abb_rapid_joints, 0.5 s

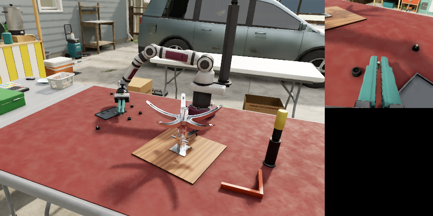R joints 84 76 70 30 104 0, 254 -371 41, 85 43 -30, 44 -90 -3, 6. Camera 1217 218 557, -86 -32 -40, -36 93 3
MoveAbsJ [84.3,76.3,70.2,30.1,104.3,-0.2], vmax, fine, tool0;
g_MoveTo 6.1;

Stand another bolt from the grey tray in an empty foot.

MoveAbsJ [85.3,74.2,76.5,30.4,102.4,-3.1], vmax, fine, tool0;
g_MoveTo 0.1;
